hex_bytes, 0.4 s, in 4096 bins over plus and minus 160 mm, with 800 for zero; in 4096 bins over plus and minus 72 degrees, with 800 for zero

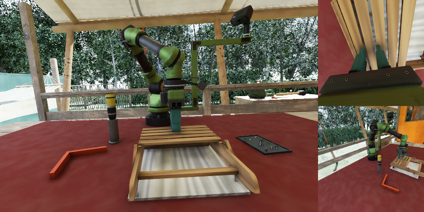R 48 147 478, 0 100 1, 2 1 -100, 28. Camera 243, -1 16 99, 100 5 0

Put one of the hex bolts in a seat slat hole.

A0B78373E80187D7A7D51
